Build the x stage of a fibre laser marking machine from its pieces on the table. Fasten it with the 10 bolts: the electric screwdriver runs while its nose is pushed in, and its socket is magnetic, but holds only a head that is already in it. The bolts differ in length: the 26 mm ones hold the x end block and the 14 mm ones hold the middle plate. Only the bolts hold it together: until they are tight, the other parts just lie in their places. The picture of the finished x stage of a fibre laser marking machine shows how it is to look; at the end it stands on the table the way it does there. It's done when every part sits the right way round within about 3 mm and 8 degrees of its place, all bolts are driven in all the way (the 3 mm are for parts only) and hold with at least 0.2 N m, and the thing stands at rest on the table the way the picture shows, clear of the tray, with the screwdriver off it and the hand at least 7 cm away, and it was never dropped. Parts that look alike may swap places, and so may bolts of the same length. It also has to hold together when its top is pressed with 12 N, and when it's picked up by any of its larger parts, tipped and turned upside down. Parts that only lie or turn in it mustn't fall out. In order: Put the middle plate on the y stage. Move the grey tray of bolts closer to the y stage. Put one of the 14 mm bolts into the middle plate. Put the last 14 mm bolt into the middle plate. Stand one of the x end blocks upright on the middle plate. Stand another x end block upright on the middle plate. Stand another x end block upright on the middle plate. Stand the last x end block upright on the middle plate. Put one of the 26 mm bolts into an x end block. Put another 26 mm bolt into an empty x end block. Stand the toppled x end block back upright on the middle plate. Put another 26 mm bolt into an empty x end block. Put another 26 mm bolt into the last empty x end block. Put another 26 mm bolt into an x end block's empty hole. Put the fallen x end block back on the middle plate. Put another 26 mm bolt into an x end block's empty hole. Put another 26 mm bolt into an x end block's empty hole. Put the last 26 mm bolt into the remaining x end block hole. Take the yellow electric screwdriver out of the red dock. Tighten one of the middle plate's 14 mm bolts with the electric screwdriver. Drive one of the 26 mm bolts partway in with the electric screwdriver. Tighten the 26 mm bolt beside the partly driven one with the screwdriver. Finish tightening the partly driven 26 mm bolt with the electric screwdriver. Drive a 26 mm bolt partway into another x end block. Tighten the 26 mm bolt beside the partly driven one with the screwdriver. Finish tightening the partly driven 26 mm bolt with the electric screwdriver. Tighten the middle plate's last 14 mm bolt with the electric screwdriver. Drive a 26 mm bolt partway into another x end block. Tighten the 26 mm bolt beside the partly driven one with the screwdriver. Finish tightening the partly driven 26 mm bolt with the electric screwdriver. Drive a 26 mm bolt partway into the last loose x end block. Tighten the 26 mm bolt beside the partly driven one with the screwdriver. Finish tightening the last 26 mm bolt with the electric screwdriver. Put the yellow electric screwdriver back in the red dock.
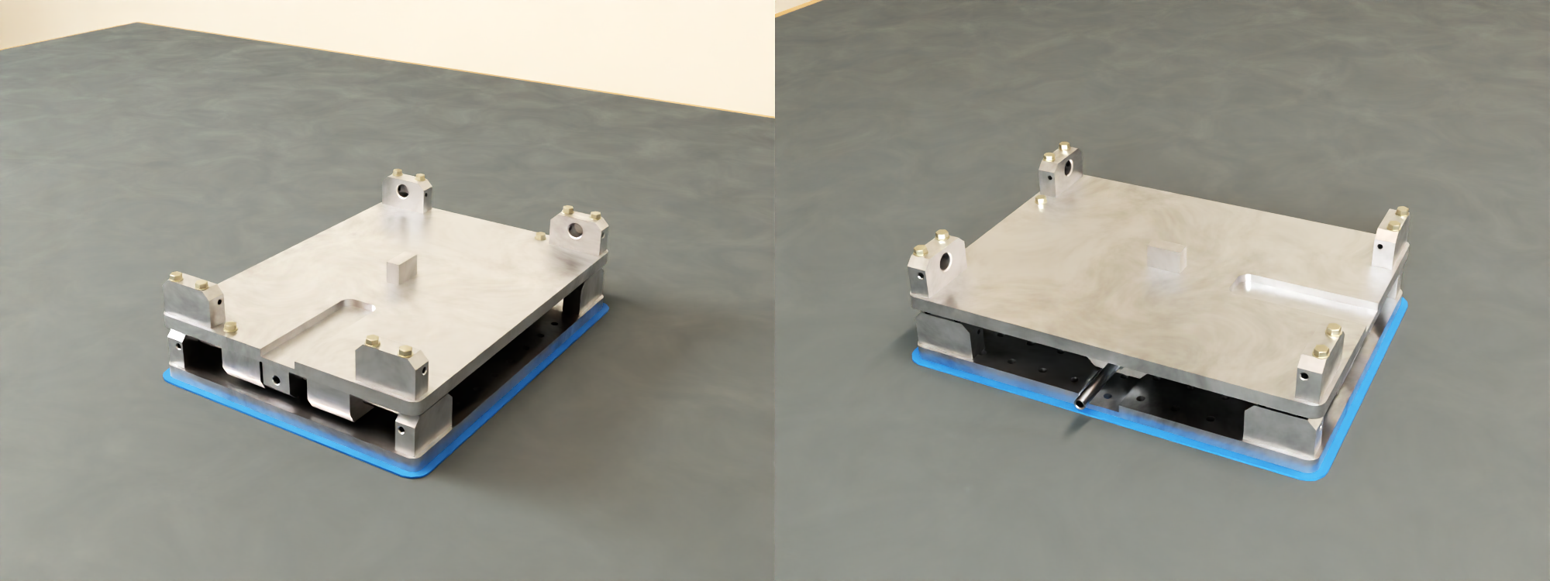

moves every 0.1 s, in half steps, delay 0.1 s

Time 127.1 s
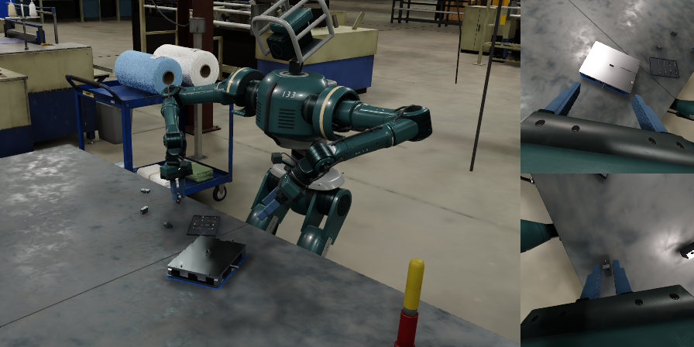C520 R429698721505600495426501433021e415621794 L505653597434574510515500599090e608594621

R500500498542500538500
R500502498541500536500
R502502500539500534500
R502500500529500527500e500510416
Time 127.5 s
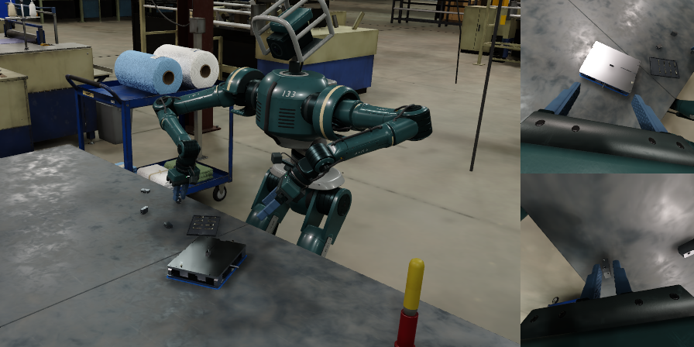C520 R429698720477594526426500433021e411628772 L505653597434574510515500599090e608594621

R502500500518500518500e498494440
hold
R500500502504500500500
hold
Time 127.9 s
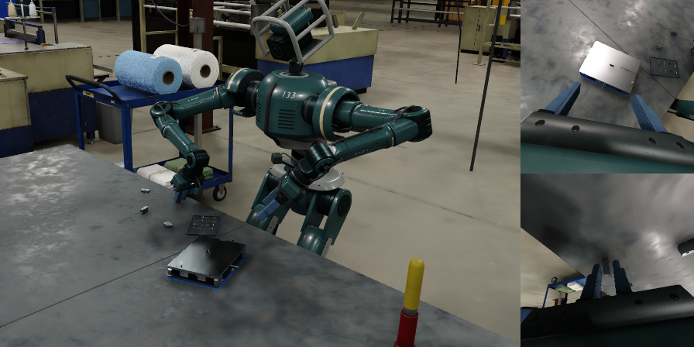C520 R429698720464585539426499433021e411629759 L505653597434574510515500599090e608594621

R500502500500500500500
hold
hold
hold
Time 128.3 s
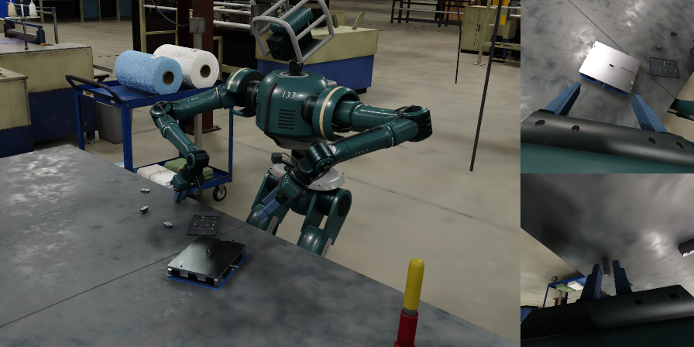C520 R429698720464584540426500433021e411629759 L505653597434574510515500599090e608594621

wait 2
R502502500
R502506502
R500510502
R498512504
R498510504
